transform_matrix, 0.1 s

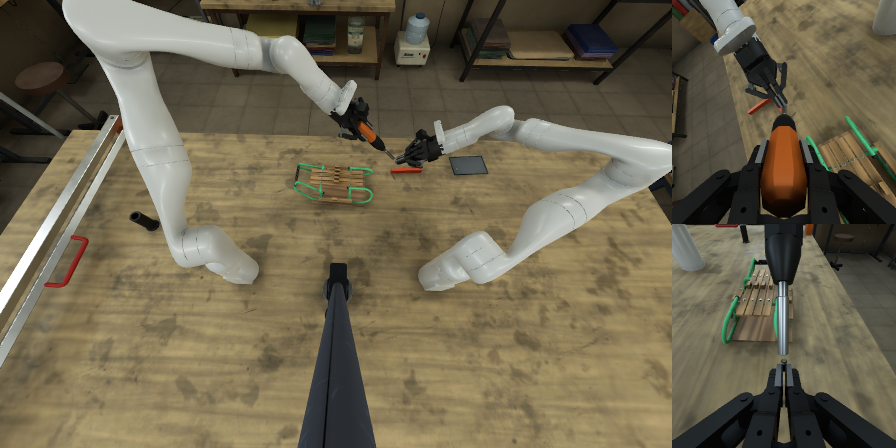R 481 -230 119, 0 81 -59, 100 0 0, 2. L 480 -71 254, 1 -69 -73, -84 39 -38, 33. Camera -101 2 803, 41 1 -91, 3 -100 0
right matrix: 0.000 1.000 0.002 0.481 0.587 -0.002 0.810 -0.230 0.810 0.002 -0.587 0.119; gripper: 0.002
left matrix: -0.544 -0.839 0.013 0.480 -0.614 0.388 -0.688 -0.071 0.572 -0.382 -0.726 0.254; gripper: 0.033

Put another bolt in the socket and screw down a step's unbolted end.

right matrix: 0.000 1.000 0.002 0.481 0.580 -0.002 0.815 -0.228 0.815 0.001 -0.580 0.121; gripper: 0.000
left matrix: -0.544 -0.839 0.013 0.480 -0.611 0.386 -0.691 -0.071 0.575 -0.384 -0.723 0.255; gripper: 0.023
